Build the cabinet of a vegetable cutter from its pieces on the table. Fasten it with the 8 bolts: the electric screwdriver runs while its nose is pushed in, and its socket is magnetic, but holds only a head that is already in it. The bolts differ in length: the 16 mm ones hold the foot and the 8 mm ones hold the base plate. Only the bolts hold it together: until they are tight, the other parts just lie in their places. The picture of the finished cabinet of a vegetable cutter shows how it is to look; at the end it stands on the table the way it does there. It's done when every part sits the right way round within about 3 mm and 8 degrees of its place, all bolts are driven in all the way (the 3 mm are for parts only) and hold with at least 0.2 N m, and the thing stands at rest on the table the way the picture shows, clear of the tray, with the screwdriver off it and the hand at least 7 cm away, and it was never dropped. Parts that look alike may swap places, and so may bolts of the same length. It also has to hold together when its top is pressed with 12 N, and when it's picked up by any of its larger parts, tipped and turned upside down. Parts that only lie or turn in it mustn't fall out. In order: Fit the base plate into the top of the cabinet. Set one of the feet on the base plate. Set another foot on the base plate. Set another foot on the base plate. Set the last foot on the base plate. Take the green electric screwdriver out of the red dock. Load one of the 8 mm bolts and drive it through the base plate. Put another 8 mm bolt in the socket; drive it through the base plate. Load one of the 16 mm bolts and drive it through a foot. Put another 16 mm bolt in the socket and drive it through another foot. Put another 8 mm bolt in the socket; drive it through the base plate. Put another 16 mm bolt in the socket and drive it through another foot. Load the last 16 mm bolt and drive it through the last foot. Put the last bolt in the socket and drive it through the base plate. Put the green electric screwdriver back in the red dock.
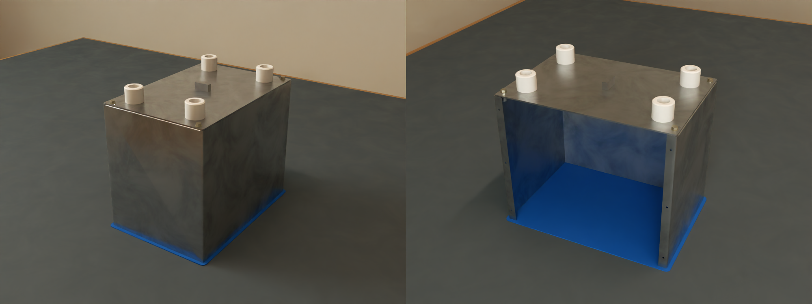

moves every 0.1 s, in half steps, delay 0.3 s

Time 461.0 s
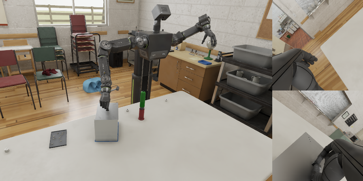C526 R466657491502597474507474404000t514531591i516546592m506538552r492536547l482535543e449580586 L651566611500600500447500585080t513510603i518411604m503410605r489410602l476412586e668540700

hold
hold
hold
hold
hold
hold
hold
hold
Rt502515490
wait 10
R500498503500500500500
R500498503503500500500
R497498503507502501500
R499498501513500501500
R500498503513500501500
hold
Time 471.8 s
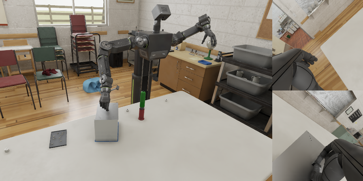C526 R466657491502598481506481402000t515531591i516546591m506538552r492536547l482535543e450581586 L651566611500600500447500585080t513510603i518411604m503410605r489410602l476412586e668540700

hold
hold
R499496504496500499500
hold
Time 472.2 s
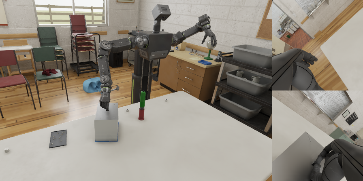C526 R466657491502597475506475403000t515531591i516546592m506538552r492536547l482535543e450580586 L652566611500600500447500585080t513510603i518411604m503410605r489410602l476412586e668540700

hold
hold
hold
hold
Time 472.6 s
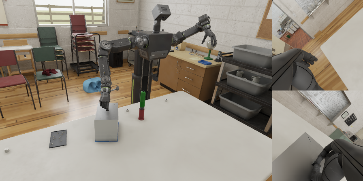C526 R466657491503597474506474404000t515531591i516546592m506538552r492536547l482535543e449580587 L652566611500600500447500585080t513510603i518411604m503410605r489410602l476412586e668540700

R500498506500500500500
hold
hold
hold
Rt502514491
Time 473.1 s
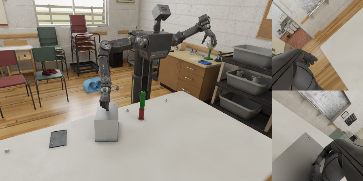C526 R466657492503597474506474404000t515531591i516546592m506538552r492536547l482535543e449580587 L651566611500600500447500585080t513510603i518411604m503410605r489410602l476412586e668540700

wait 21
R499498504500500500500
R499498504503500500500
R496498501507502501500
R499498501513502501500
R500498503513500501500
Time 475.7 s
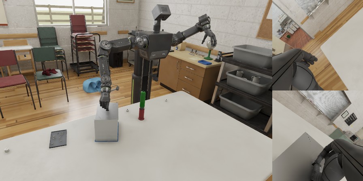C526 R466657492503597475506474404000t514532591i515547592m506538552r492536547l482535543e449579587 L651566611500600500447500585080t513510603i518411604m503410605r489410602l476412586e668540700

R500498506497500500500
R500498506
hold
hold
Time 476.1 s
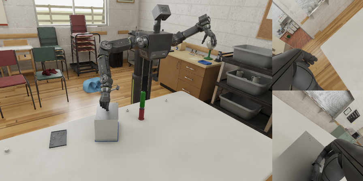C526 R466657492502598479505479402000t515532591i516546592m506538552r492536547l482535543e450580586 L652566611500600500447500585080t513510603i518411604m503410605r489410602l476412586e668540700

hold
hold
hold
hold
